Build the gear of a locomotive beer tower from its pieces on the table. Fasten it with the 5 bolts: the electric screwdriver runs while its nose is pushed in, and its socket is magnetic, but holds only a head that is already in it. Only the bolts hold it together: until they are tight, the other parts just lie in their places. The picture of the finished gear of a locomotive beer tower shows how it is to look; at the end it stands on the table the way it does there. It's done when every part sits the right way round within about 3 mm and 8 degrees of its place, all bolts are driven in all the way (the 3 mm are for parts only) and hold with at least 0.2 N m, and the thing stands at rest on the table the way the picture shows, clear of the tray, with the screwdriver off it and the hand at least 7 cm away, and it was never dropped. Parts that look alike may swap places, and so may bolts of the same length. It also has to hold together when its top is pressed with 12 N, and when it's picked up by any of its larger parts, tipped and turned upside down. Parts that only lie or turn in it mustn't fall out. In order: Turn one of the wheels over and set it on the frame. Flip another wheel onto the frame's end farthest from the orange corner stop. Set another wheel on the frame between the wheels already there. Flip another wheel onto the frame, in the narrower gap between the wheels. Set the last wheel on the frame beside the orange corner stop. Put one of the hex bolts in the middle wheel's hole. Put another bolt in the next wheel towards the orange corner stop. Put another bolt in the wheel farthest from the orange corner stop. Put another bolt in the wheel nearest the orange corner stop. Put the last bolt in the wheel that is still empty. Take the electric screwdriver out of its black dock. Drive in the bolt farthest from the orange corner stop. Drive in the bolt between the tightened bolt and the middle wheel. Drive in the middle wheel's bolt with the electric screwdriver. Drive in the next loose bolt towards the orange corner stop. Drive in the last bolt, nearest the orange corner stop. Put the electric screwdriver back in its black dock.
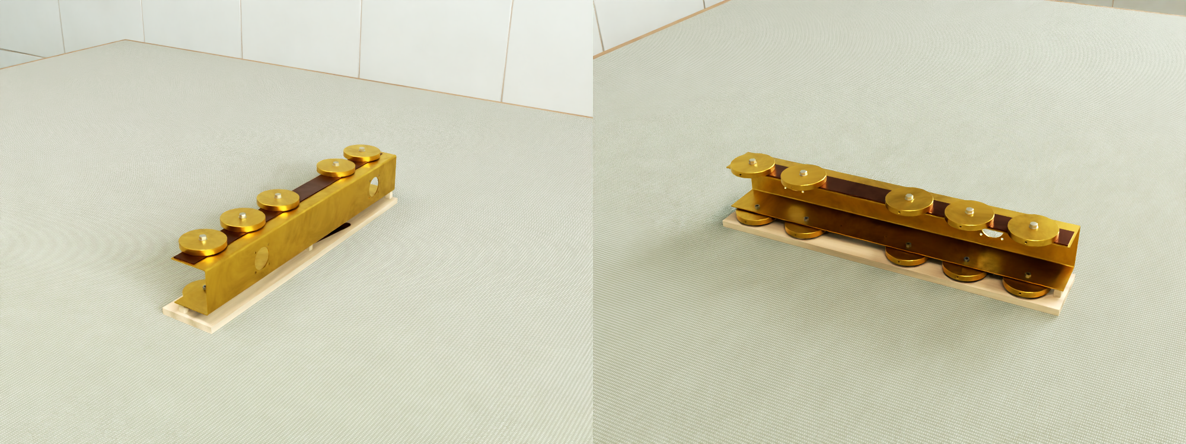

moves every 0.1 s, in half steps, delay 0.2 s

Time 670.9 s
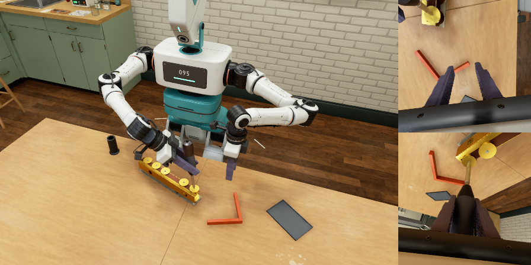C539 R504679416567574504489504599037e418630478 L536689419500600498532502595045e602639451

hold
hold
R500500500
hold
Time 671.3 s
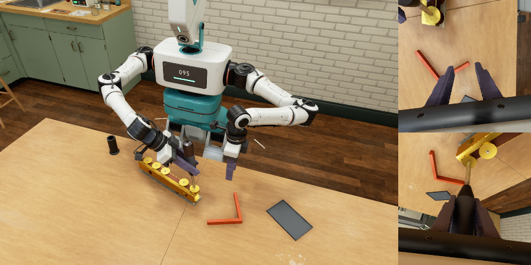C539 R504680416568574504489505599037e418630478 L536689419500600498533502595045e602639451

hold
R500498500
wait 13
R503498499502500504500
R506496499502500508500
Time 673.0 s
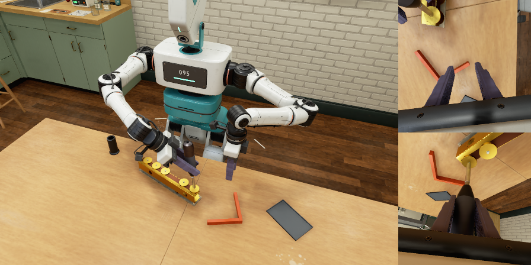C539 R504680416568574504489505599037e418630478 L536689419500600498533502595045e602639451

R508498498502500511500
R507500500503500509500
R508500498502500508500
R507498497502500508500
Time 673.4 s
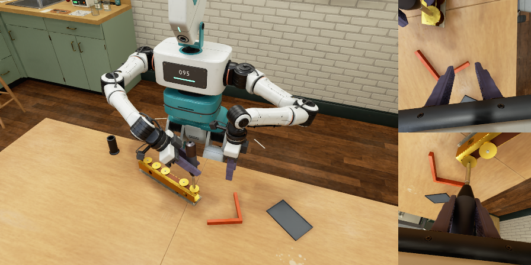C539 R505680416563578505488502599037e423628477 L536689419500600498533502595045e602639451

hold
hold
R499500502
R499502502
